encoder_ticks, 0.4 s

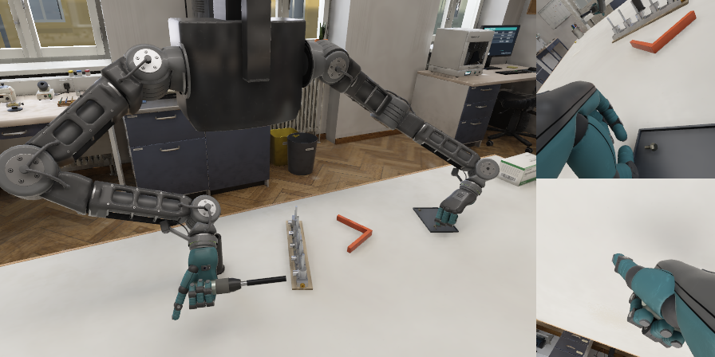R joints 40 58 -98 128 -19 -86 -65, 411 -262 137, 94 -33 4, 6 5 -100, 0, tips 65 96 80, 22 33 65, 5 31 59, -12 31 63. L joints -10 57 5 56 106 -89 -122, 298 588 23, 2 -13 -99, -17 98 -14, 1, tips 17 -35 106, 18 -59 108, 7 -43 74, -10 -41 66. Torso joints 415. Base. Camera 903 -335 685, -80 37 -46, 42 91 1
2500,2710,934,3506,1828,1073,1308,0,65,96,80,22,33,65,5,31,59,-12,31,63,1929,2697,2101,2688,3256,1040,658,1,17,-35,106,18,-59,108,7,-43,74,-10,-41,66,415,0,0,2048

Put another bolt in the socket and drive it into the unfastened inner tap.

2474,2716,869,3454,1693,1027,1245,0,63,96,80,22,36,62,5,35,57,-12,34,57,1931,2697,2100,2687,3256,1040,658,1,17,-36,106,18,-58,108,6,-43,74,-10,-41,66,415,0,0,2048
